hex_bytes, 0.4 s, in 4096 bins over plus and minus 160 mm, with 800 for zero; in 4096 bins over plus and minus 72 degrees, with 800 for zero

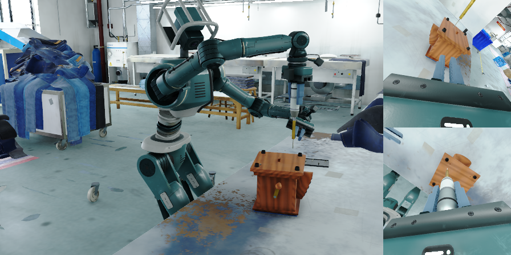R 363 250 1399, 0 100 0, 43 0 -90, 31. L 428 435 1588, -35 24 -90, -89 -39 25, 11. Base. Camera 623, 0 24 97, 100 2 0

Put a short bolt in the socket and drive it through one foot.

5D3B1F82D800800800FFF70E6846148D76AC4CCE73800800800
